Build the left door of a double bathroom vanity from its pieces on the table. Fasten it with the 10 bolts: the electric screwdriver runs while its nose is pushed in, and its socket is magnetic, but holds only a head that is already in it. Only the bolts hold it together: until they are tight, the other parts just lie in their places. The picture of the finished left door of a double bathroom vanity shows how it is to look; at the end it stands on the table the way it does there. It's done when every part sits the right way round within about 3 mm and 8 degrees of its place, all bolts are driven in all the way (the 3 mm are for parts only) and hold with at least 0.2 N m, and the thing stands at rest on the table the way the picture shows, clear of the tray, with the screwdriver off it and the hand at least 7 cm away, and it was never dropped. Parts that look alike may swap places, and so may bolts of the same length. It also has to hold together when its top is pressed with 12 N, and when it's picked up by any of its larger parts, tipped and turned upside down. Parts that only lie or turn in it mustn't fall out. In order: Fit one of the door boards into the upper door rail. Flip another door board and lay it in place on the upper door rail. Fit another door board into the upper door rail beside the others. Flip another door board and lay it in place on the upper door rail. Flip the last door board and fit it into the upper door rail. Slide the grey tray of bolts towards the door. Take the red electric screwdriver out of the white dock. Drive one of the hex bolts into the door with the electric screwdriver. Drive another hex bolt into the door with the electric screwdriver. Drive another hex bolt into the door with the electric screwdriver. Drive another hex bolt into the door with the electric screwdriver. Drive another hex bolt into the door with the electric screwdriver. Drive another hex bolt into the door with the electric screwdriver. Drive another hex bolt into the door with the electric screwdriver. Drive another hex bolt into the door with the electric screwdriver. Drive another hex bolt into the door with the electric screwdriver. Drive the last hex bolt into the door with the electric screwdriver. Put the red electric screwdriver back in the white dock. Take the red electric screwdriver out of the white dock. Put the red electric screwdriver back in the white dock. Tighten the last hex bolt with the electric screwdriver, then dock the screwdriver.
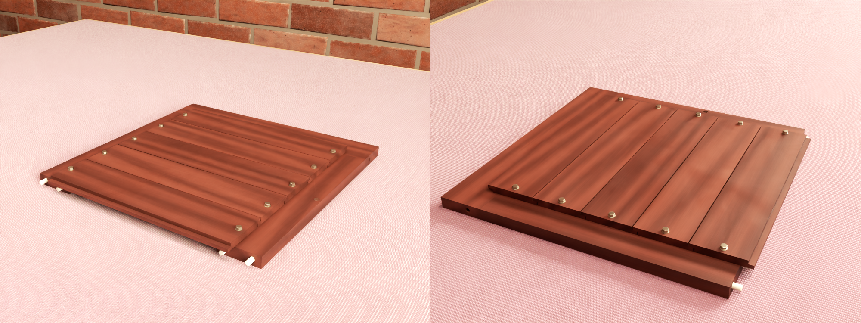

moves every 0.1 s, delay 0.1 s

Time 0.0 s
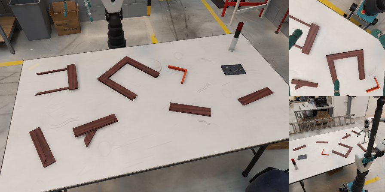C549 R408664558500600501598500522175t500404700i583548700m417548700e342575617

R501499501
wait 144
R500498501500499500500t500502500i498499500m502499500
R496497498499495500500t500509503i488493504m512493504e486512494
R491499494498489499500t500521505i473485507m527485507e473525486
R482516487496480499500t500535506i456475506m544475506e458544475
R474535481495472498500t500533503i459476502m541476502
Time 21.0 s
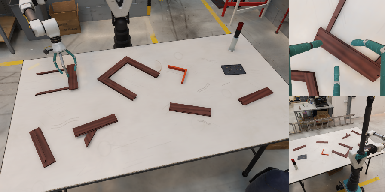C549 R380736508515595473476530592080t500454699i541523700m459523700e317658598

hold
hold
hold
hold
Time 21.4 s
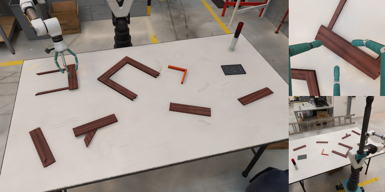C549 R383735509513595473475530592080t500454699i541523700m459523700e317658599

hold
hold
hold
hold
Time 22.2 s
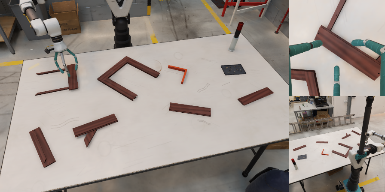C549 R382735509514595473475530592080t500454699i541523700m459523700e317658598

hold
hold
hold
hold
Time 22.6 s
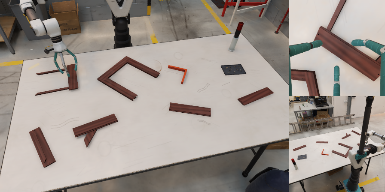C549 R381736509514595473475530592080t500454699i541523700m459523700e317659599

hold
hold
hold
hold
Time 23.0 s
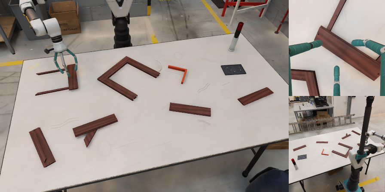C549 R382736509514595473475530592080t500454699i541523700m459523700e317658598

hold
hold
hold
hold
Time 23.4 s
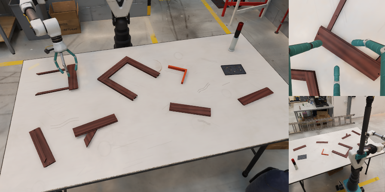C549 R382736509514595473475530592080t500454699i541523700m459523700e317658599

hold
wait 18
Re501515502
Re502526504
Re503539504
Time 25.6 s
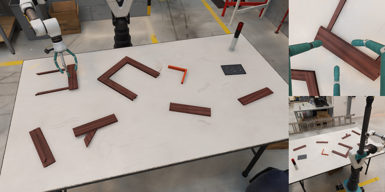C549 R381736509514595473475530592080t500454699i541523700m459523700e317659599

Re506545504
Re508549504
Re509540503
hold
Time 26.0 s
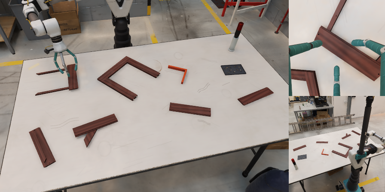C549 R382736509514595473475530592080t500454699i541523700m459523700e318672600

hold
hold
hold
hold
hold
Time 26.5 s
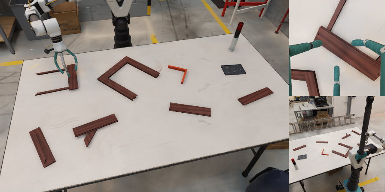C549 R382736509514595473475530592080t500454699i541523700m459523700e320677600

hold
R502500501
R504506503
R507513506500500501500
R506513506
R505508504
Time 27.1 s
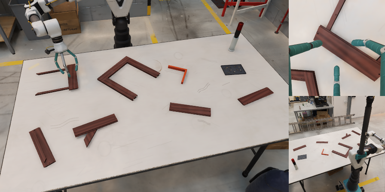C549 R382738509514595473475529592080t500454699i541523700m459523700e320678600

hold
hold
R501499501
hold
hold
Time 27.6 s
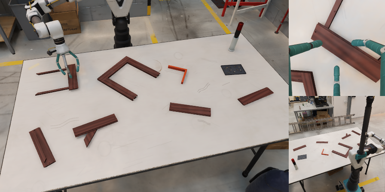C549 R383740510513595473475529592080t500454699i541523700m459523700e320679600

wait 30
R501501501
R500507501499501501500
R500513501
R500515501
R500514501
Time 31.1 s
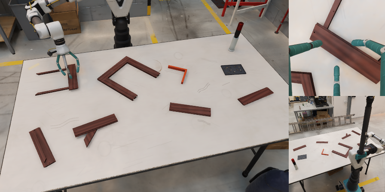C549 R383742510512595473475530592080t500454699i541523700m459523700e320680601

R501512501
R501510501
hold
hold
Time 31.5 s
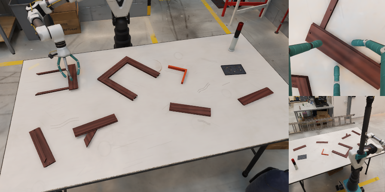C549 R383747510512595473476530592080t500454699i541523700m459523700e321682601

hold
R501499501t500502500i498499500m502499500
Rt500507500i493497500m507497500
Rt500512500i489494500m511494500
Rt500502500i497499500m503499500
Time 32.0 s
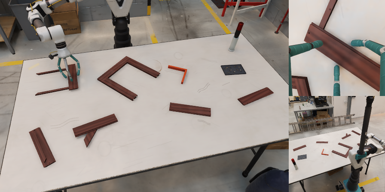C549 R383748510512595473476530592074t500457699i538522700m462522700e321682602

Rt500513497i483490496m517490496
Rt500507498i489494497m512494497
Rt500507499i492495498m510495498
Rt500502501i490497499m510497499
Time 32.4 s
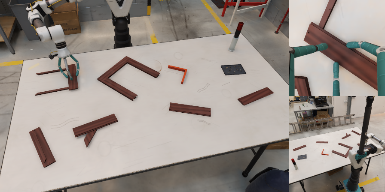C549 R383748510512595473476530592052t500471697i531515699m469515699e321682602

Rt500503500i489496498m511497498
Rt500503500i487496498m513496498
Rt500495502i497502501m502503501
Rt500494502m503503501
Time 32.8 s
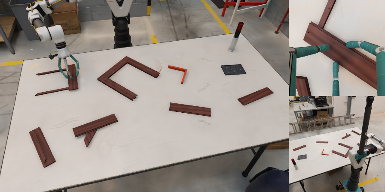C549 R383748510512595473476530592049t500474698i531514699m470514699e321682602

Ri496503500m503504501
hold
Ri495502499m504503500
Ri495502499
Ri494502499m505503500
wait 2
Ri493502499m506503500
R501499502m506503499
R501497502i492501499m507503499
R501492502
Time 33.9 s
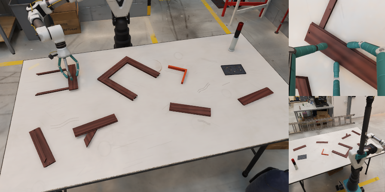C549 R383747510512595472476530592055t500468700i531517700m470516700e321682602

R501484502i491500499m508503499
R501476501i491499498
R501469501i491498498m509499499
R501470501m509498499e498491497
